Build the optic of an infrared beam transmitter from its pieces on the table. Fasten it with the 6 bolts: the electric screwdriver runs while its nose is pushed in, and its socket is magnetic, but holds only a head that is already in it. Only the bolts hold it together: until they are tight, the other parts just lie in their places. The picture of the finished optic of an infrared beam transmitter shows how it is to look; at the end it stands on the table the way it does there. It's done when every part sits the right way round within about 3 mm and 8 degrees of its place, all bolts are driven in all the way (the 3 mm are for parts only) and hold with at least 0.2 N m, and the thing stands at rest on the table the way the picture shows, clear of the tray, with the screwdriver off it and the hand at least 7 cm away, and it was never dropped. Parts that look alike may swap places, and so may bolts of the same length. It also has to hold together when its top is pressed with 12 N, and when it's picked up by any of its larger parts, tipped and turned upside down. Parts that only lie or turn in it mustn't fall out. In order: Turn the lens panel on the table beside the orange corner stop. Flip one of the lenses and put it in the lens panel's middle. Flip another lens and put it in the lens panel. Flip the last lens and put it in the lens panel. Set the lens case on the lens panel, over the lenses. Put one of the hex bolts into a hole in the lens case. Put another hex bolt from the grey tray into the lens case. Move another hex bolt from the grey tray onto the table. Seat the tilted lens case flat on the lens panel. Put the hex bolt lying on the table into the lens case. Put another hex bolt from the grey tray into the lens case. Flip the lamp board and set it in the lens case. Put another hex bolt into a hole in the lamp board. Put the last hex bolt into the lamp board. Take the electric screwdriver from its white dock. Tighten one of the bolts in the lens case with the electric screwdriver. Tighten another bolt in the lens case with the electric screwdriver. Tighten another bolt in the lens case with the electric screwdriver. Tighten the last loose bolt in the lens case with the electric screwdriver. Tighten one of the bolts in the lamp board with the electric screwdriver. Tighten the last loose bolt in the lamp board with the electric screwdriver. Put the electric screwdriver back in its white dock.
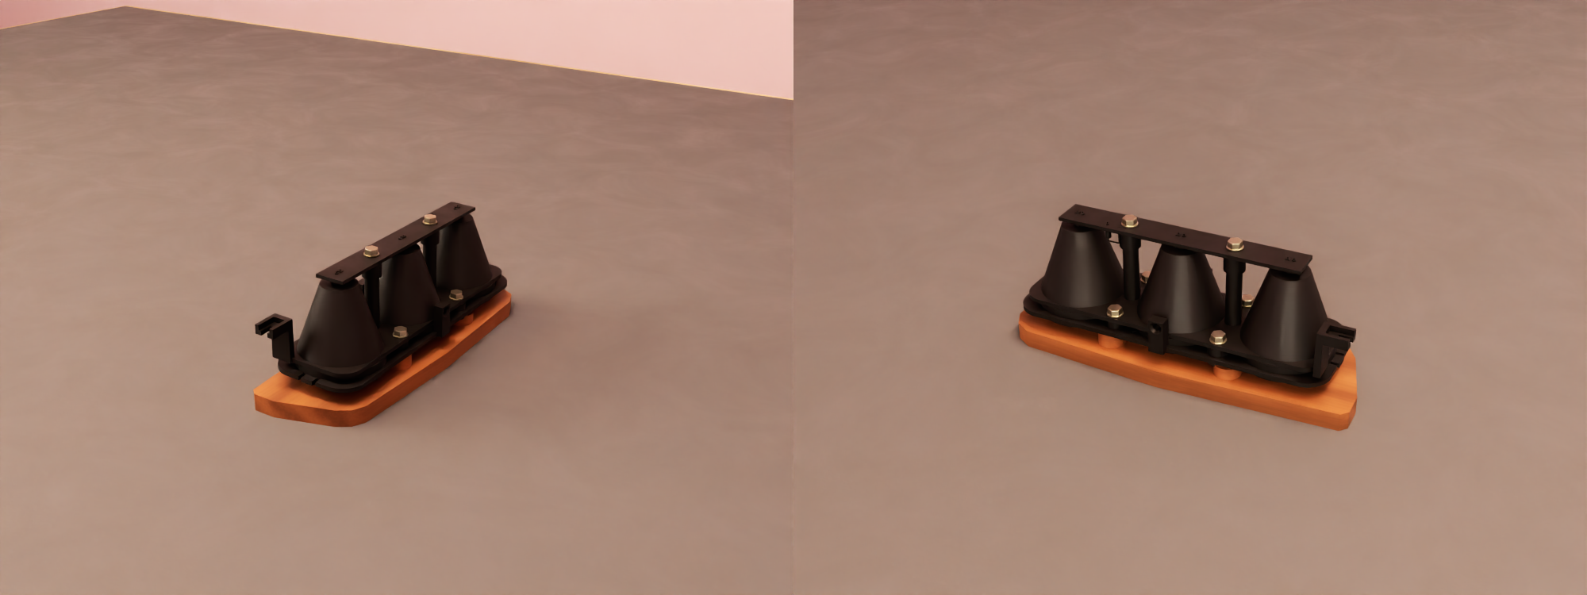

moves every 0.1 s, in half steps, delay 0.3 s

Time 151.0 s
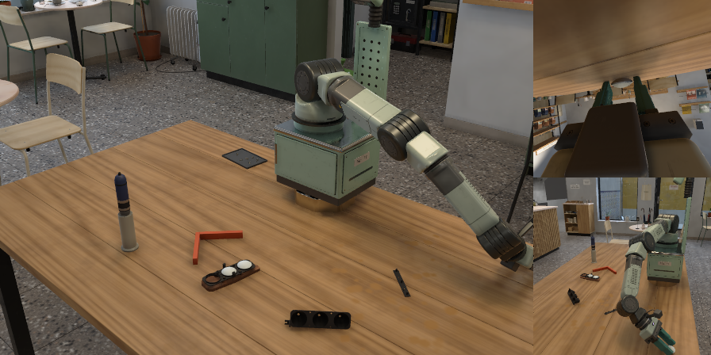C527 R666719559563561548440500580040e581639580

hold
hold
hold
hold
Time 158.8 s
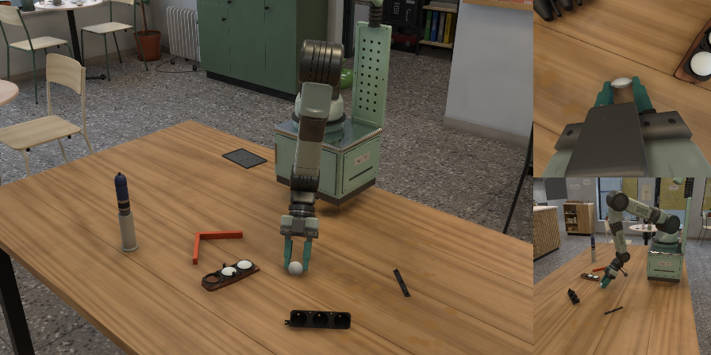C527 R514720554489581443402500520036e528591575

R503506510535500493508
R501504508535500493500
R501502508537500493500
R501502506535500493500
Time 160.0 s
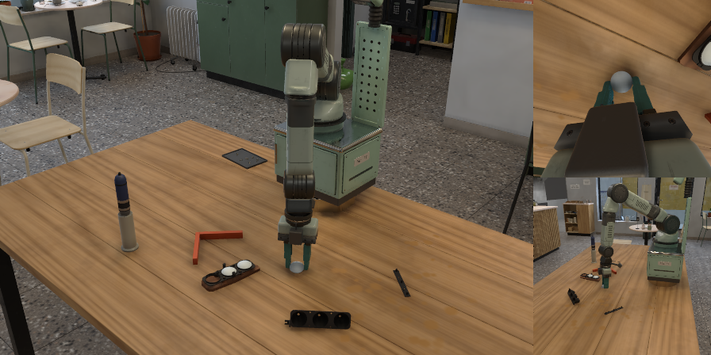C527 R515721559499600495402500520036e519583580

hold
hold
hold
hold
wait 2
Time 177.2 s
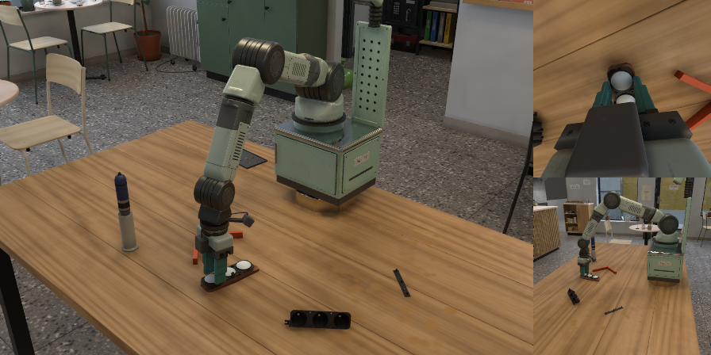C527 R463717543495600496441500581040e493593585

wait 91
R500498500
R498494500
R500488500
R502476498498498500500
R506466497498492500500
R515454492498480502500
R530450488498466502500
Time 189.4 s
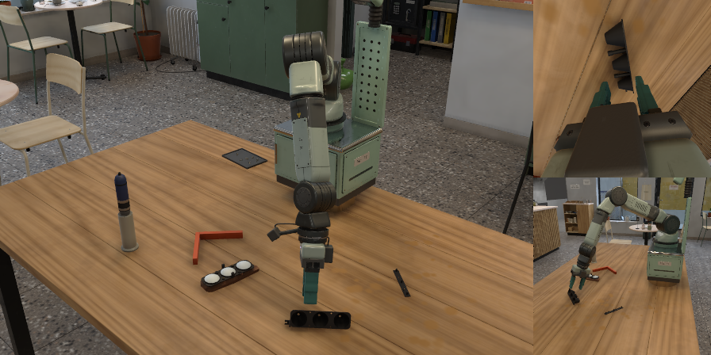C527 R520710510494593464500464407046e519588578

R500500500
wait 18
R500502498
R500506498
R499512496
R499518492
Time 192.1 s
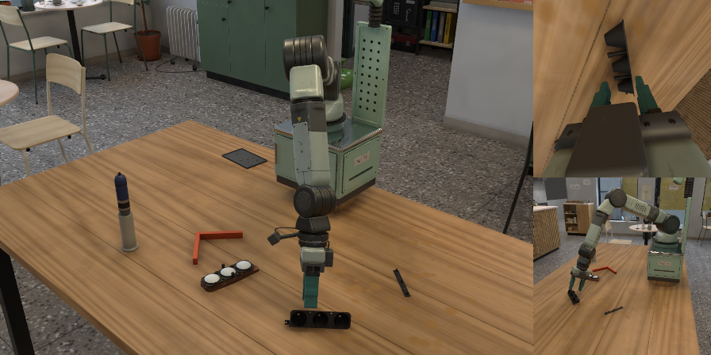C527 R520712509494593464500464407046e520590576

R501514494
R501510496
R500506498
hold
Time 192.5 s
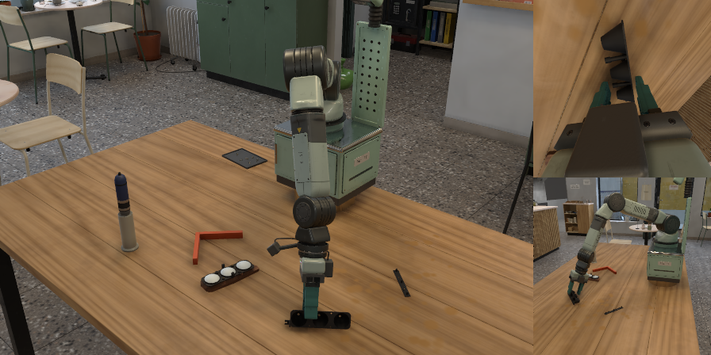C527 R520717507495593463501463407046e520595574

R500500500500500500486
hold
hold
hold
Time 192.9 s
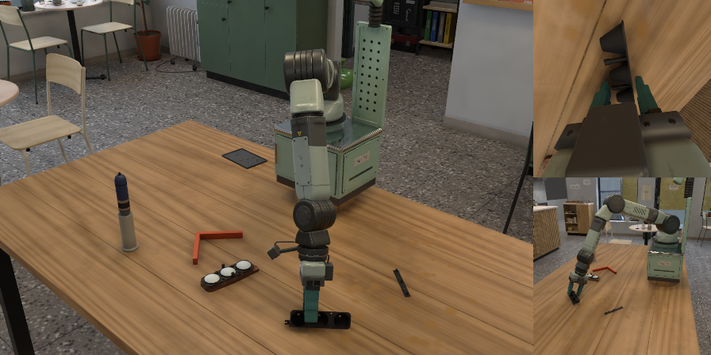C527 R520719506495593463501463407046e520597574

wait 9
R500498500
R500494500
R500486502500502500500
R499476508502510498500
R498466516505520495500
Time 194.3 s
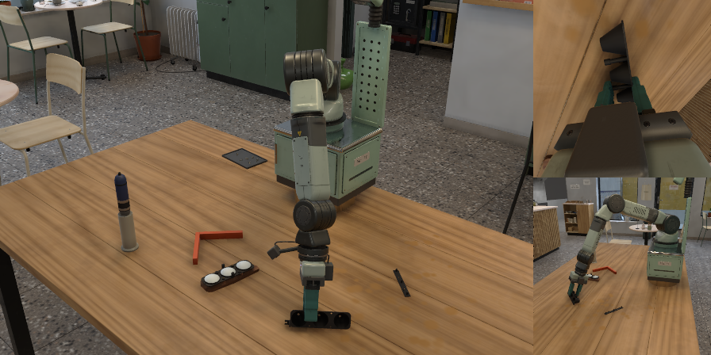C527 R520718506495593463501463407035e520597574

R497462526508534489500
R495462538508550483500
R494470548511564481500
R494480556513574482500
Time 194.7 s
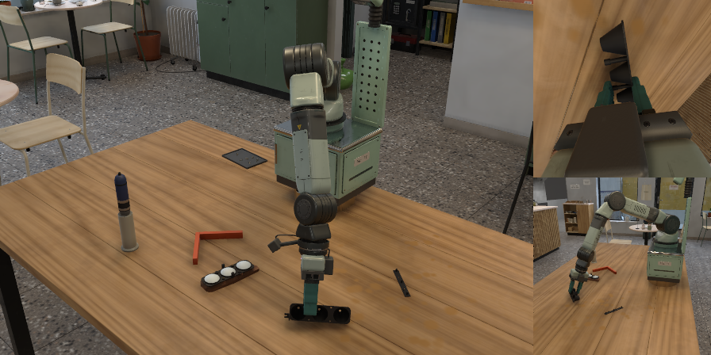C527 R519714507494593465494465407035e519593575

R494490558515576482500
R492496559514578484500
R492504557514576488500
R494512558513578490500
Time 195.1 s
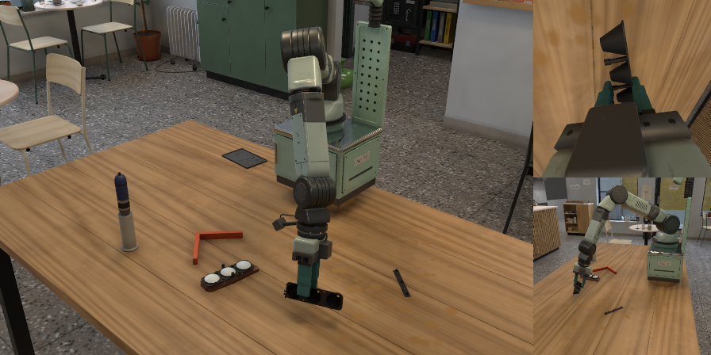C527 R518708517492596475452474416035e519585579

R493520555513576492500
R493528552511570493500
R494534546511560491500
R493534535510544487500
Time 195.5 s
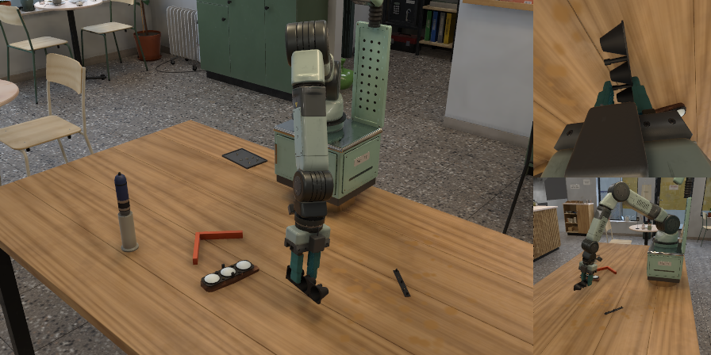C527 R517708529492599489412487454035e521582580

R493526521507526479500
R494518511504514468500
R493506505501506460500
R492500501500502454500
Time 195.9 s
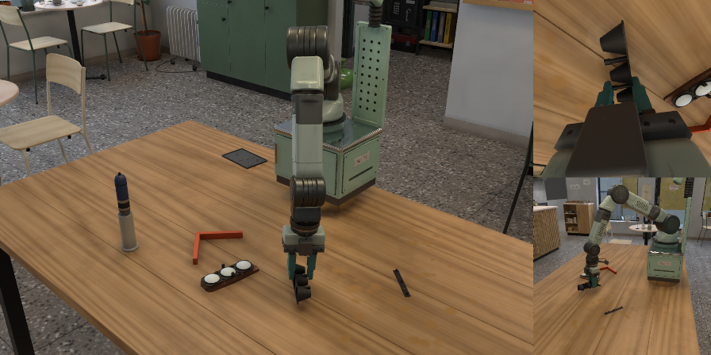C527 R516714538496600499400496495035e520585579

R490496499498498451500
R488496500498498451500
R490496499498500451500
R490498499498500453500
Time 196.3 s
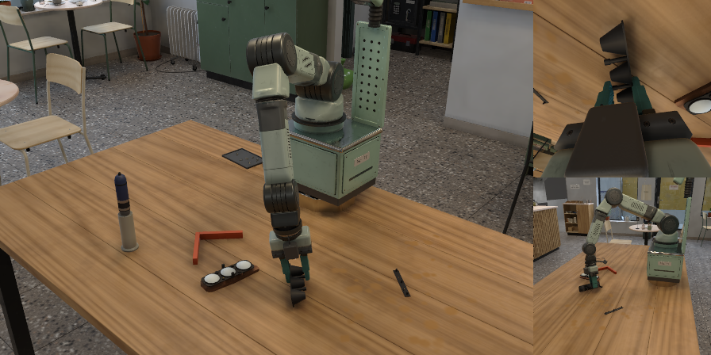C527 R515716540521598501402521502035e497591584

R490500501500500458500
R492500501499500466500
R496500499499500476500
hold
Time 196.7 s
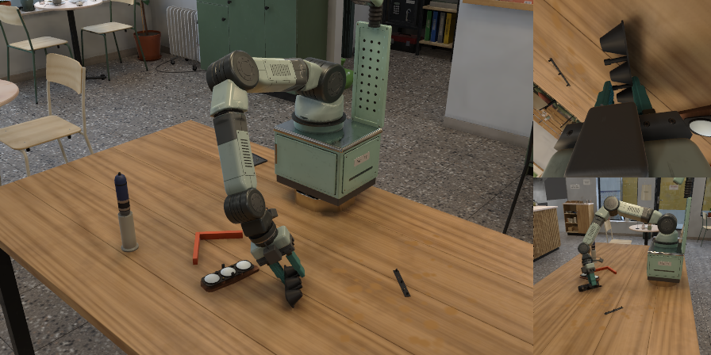C527 R513716540553585500415553501035e474606594

R498500500500500500500
R496502499501500510513
R494504499499500522500
R492506499500500532500
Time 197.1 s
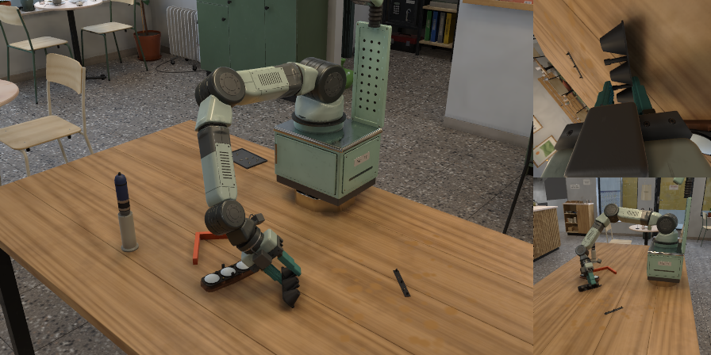C527 R511716540568574500426568501035e468616598

R492510501501500538500
R492512501501500540500
R492514501500500542500
R492514499500500544500
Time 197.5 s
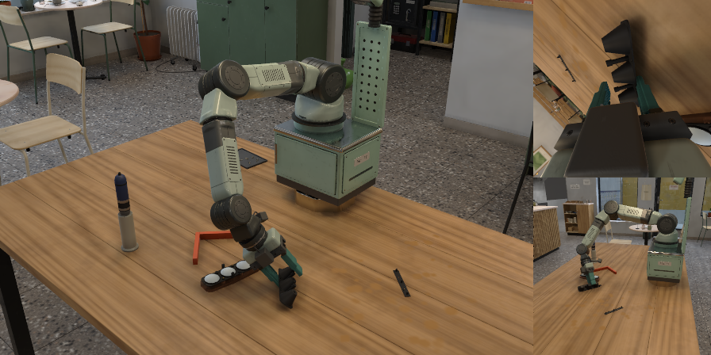C527 R510717539557582500418557501048e472609595

R492514499500500544500
R492514501500500542500
R492514501501500536500
R494510499500500528500
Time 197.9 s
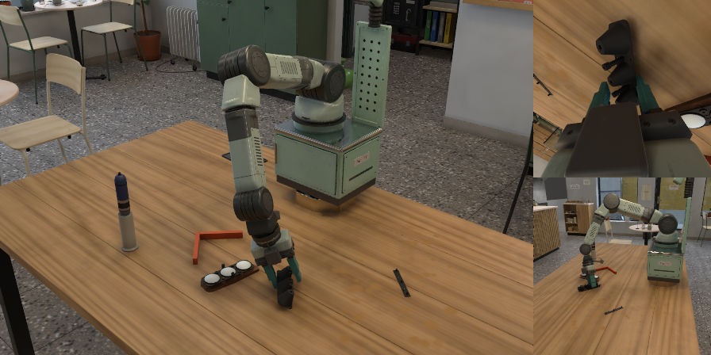C527 R508720540530595500405530501048e486598587

R494508499500500518500
R496506499499500510486
hold
hold
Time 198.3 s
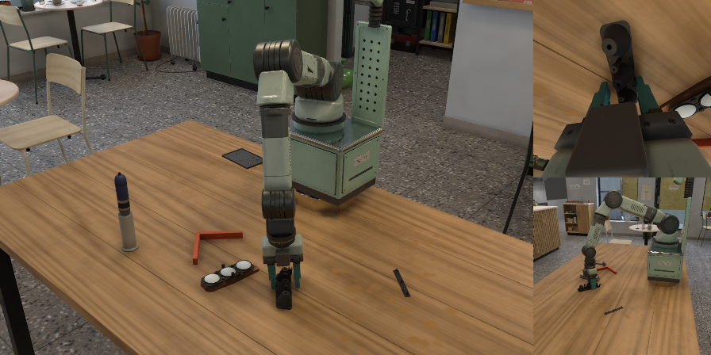C527 R507722540505600501400505501048e506592579

hold
hold
hold
hold
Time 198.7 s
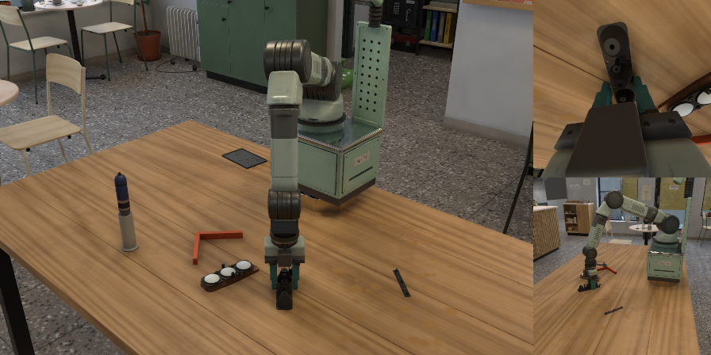C527 R506722539500600500400500501041e509592578

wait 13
R498500500
R498498502
R498488502502502500500
R493474505502506500500
R481460509500518500500
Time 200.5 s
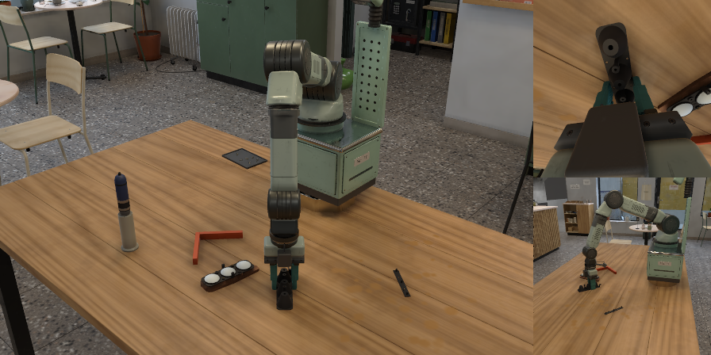C527 R506722539500600500400500501038e510592578

R463452519500532500500
R442450528500548500500
R422456538500562498500
R407468544500574498500
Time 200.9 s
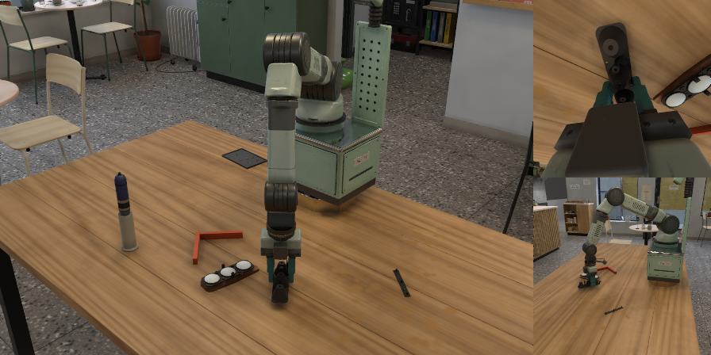C527 R503716541500600500400500510038e509588580

R405486544500576500500
R416502539500568500500
R435514532500552500500
R455518522500538500500
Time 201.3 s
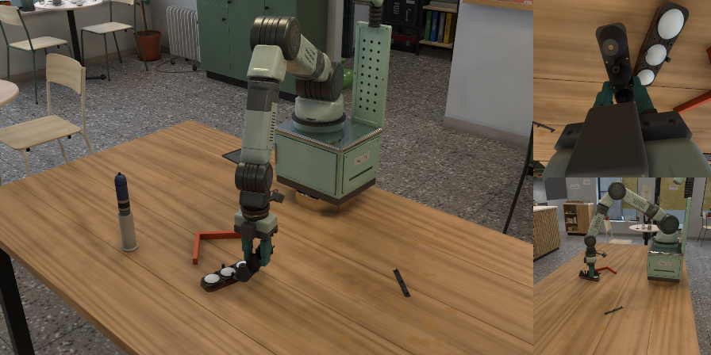C527 R487708549501600500415501553038e503580587

R476516513500522502500
R487510504500510502500
R496506501
hold
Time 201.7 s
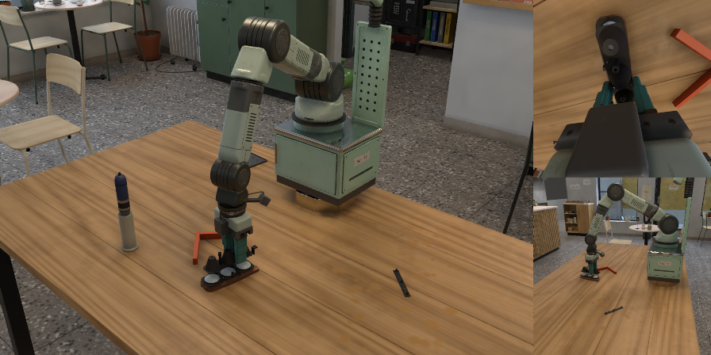C527 R475711555501600500439501579038e496581590

hold
hold
hold
hold
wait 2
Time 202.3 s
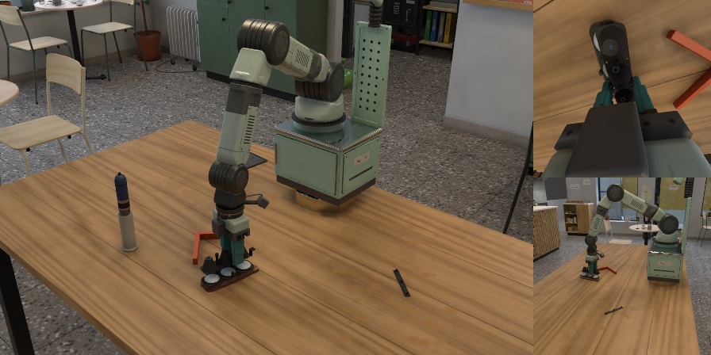C527 R474712555500600500440500580038e496583589

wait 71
R500500498498500498500
R503502494495500495500
R505504491491502491500
R508506487485502488500
R506506487485500488500
R503508492489500492500
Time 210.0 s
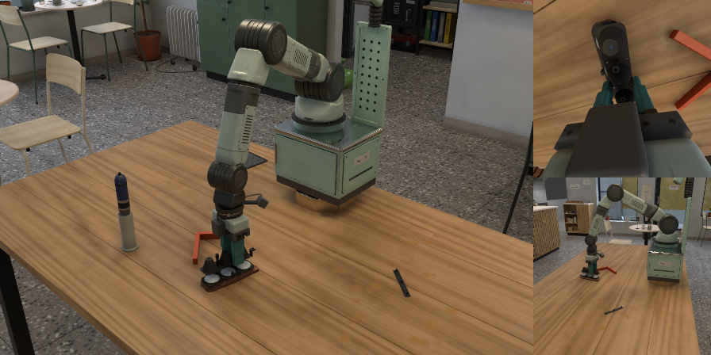C527 R474712554502600498440503580038e494583590

R503508496
R500508500
R500508502502500500500
R498506502506500503500
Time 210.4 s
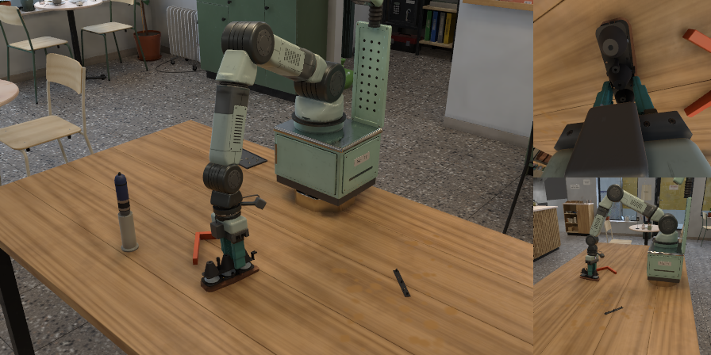C527 R475714552509599490441514580038e486584594

R500506502509500507500
R500506500513500512500
R500506500515500512500
R500506498511500508500
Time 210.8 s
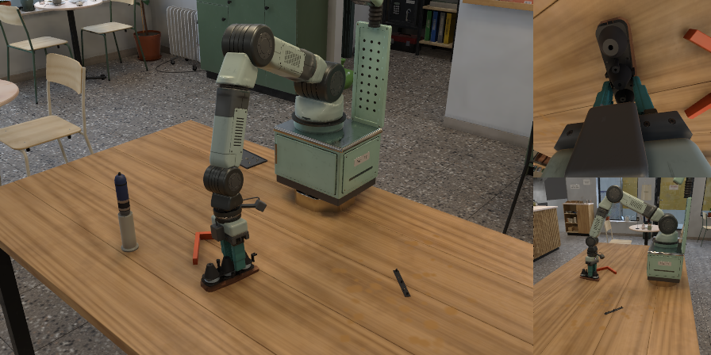C527 R475715552508599491441512580038e487585593

R500506498505500505500
R500506500
hold
hold
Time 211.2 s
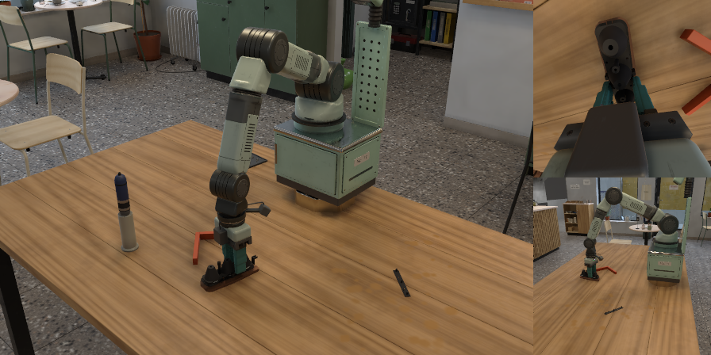C527 R475717552501600500441501581038e495587587

hold
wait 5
R500500500502500500514
R500500500502500500504
hold
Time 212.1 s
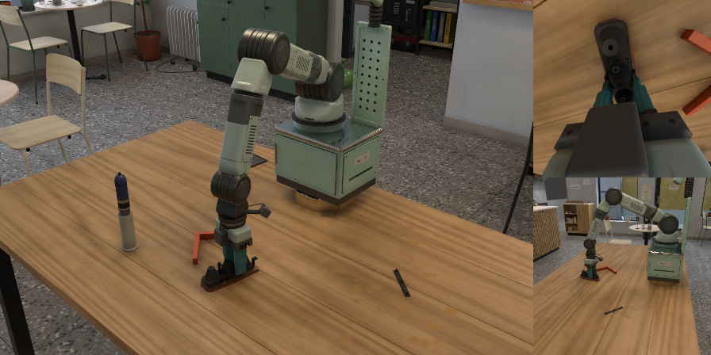C527 R475717552501600500441501581038e496587586

hold
hold
hold
hold
